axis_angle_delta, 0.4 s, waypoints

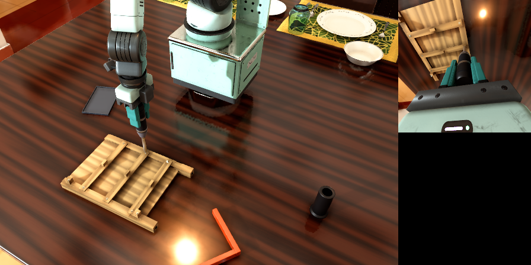R 395 -29 170, 0 0 -100, -100 -1 0, 31. Camera 919 451 813, -61 -34 -71, -49 87 0

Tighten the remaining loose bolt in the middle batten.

position: -0.1 0.0 -0.4; rotation: -0.09 -0.99 -0.04 0.1; gripper: 0.0
